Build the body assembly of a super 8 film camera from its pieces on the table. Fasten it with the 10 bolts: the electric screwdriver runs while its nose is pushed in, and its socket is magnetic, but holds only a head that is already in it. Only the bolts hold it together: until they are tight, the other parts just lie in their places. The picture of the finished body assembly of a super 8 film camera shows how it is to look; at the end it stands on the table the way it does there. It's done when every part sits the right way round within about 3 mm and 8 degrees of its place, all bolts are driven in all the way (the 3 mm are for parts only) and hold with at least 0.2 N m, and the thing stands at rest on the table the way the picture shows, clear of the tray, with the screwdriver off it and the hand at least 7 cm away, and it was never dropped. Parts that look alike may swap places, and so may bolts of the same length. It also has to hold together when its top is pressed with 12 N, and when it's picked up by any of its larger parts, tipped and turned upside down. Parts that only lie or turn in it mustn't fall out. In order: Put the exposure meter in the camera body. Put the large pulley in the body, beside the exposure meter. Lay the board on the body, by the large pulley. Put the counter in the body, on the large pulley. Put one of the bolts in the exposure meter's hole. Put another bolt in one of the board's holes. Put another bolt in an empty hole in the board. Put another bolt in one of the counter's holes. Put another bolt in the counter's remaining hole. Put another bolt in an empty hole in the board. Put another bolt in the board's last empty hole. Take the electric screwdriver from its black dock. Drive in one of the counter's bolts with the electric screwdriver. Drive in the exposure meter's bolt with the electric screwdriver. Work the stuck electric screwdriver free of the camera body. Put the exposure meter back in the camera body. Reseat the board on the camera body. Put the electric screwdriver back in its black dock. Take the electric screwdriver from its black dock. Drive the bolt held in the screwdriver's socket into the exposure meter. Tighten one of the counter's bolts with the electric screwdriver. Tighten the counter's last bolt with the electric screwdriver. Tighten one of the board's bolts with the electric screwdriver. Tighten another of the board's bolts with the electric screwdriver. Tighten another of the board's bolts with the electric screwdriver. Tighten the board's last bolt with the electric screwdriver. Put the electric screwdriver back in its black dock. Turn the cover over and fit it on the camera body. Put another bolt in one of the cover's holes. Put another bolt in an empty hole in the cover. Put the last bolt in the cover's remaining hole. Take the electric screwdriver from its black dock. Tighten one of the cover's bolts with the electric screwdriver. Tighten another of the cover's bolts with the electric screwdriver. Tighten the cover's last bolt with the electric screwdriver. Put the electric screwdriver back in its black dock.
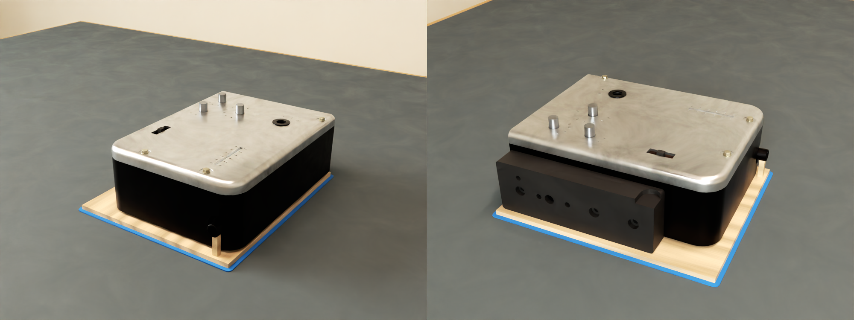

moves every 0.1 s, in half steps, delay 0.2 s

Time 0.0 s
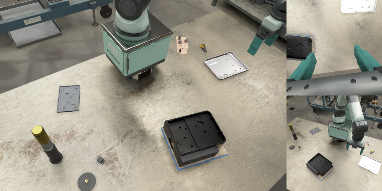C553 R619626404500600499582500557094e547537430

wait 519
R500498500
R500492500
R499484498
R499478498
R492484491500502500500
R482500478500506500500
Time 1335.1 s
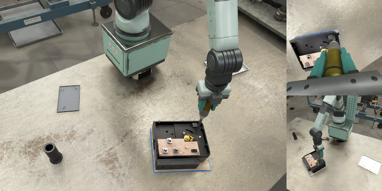C553 R568657355510599501599490507033e542542410

hold
hold
hold
R500518500
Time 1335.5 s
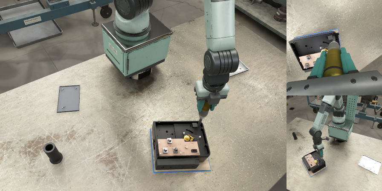C553 R568657355512599501599488506033e541542410

R500518500
hold
hold
hold
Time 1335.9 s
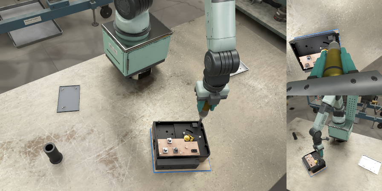C553 R567657355512599501599488506033e540542409

hold
hold
hold
hold
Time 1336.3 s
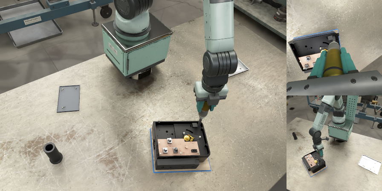C553 R567658355512599502599487506033e541542409

hold
hold
hold
hold
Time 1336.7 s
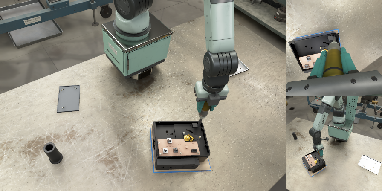C553 R567658355514599502599486506033e540542408

hold
R501512502503500489490
R500512500503500489490
R501512502503500489490
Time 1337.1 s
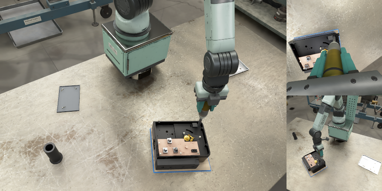C553 R567658355512599502599488506033e541542408

hold
hold
hold
hold
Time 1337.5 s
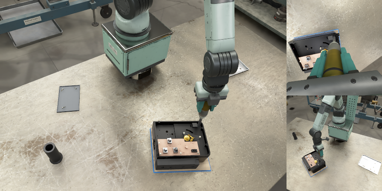C553 R567658355513599502599487506033e541542408

hold
hold
R500514500
R503510501
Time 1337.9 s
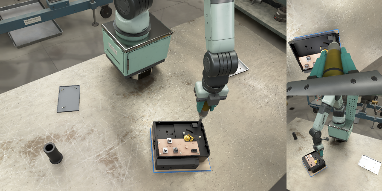C553 R567658355512599502599488506033e541542409

hold
R501512502503500489490
R501510502503500489490
R503510501503500489490
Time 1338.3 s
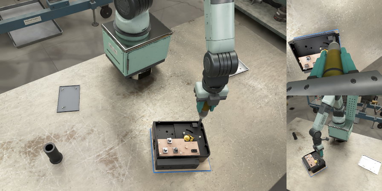C553 R567658355513599502599487507033e540542408

hold
hold
R501510502503502489500
hold
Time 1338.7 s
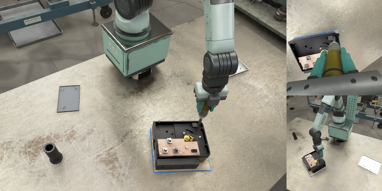C553 R567658355513599502599487507033e540542408

hold
hold
hold
hold
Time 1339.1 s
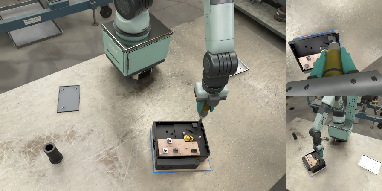C553 R567658355513599502599487506033e541542408

hold
hold
hold
hold
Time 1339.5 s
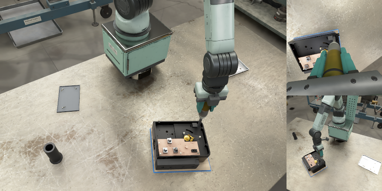C553 R567658355513599502599487506033e541542408

hold
hold
hold
hold
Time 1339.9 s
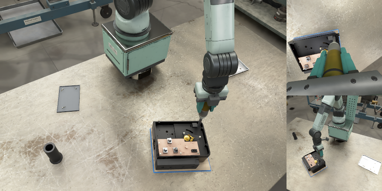C553 R567658355513599502599487506033e540542408

hold
hold
R501508502
hold
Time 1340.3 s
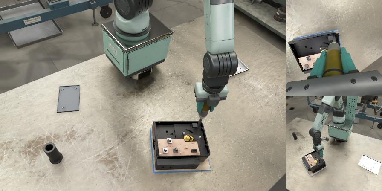C553 R567658355513599502599487506033e541542408

hold
hold
hold
hold
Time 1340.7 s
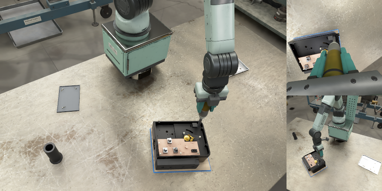C553 R567659355513599502599487506033e541542408

hold
hold
hold
R501508502501500490490
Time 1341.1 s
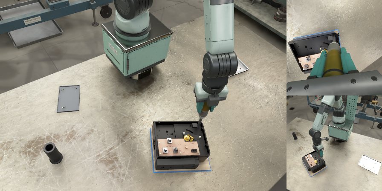C553 R567658355513599502599487506032e541542408

R501508502503500489490
R501508502501500490490
hold
hold
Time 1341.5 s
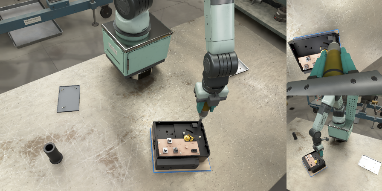C553 R567659355513599502599487507033e541543408

hold
hold
hold
hold
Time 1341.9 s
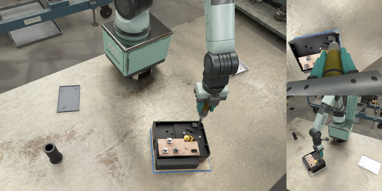C553 R568659355512599502599488507033e541543408

hold
hold
hold
hold
